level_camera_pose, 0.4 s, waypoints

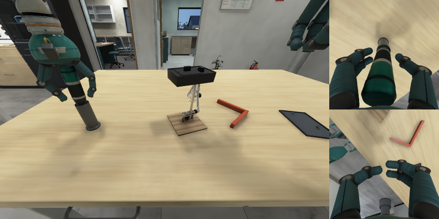R 261 29 231, 0 100 0, 50 0 87, 6, tips 0 -12 129, 12 11 131, -12 11 131. L -265 150 298, 0 100 -5, -86 -2 -51, 51, tips 0 34 146, 12 -33 147, -12 -33 147. Base. Head 0 35. Camera 284, 0 57 82, 100 0 0
R565507308500600500550500587006t500500500i500500500m500500500 L434537324500600495414498449051t500500500i500500500m500500500 B500500500 E500500

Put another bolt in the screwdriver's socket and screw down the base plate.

Rt500501500i500499500 L434540325498600495414495449050
